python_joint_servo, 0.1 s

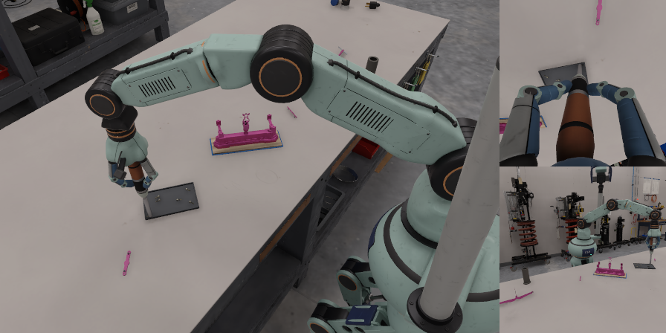R joints -27 51 53 -4 67 16, 575 306 150, 1 2 -100, 98 21 1, 22, tips 0 -27 145, 13 7 143, -14 7 143. Torso joints 253. Base. Camera -12 622 836, 42 -55 -73, -80 -60 -1
arm.servo_j([-0.475, 0.888, 0.931, -0.064, 1.166, 0.286])
arm.gripper.move(0.022)
arm.move_thumb(0.000, -0.027, 0.145)
arm.move_index(0.013, 0.007, 0.143)
arm.move_middle(-0.014, 0.007, 0.143)
torso.move(0.253)
base.move(0.000, 0.000, 0.000)

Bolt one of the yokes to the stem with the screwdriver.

arm.servo_j([-0.478, 0.887, 0.930, -0.064, 1.168, 0.290])
arm.gripper.move(0.007)
arm.move_thumb(0.000, 0.002, 0.129)
arm.move_index(-0.005, -0.012, 0.126)
arm.move_middle(0.007, -0.014, 0.124)
